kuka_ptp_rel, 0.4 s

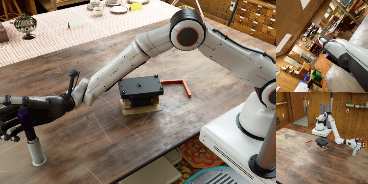R joints -50 53 80 102 71 -71, 382 763 208, -71 71 0, 71 71 0, 0, tips 91 136 113, 33 114 149, 7 119 158, -19 111 150, -45 98 129. Torso joints 428. Camera -271 785 766, 66 -46 -60, -58 -82 0

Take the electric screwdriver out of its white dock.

PTP_REL {A1 -1.03, A2 -1.21, A3 2.40, A4 1.49, A5 0.01, A6 -1.61}
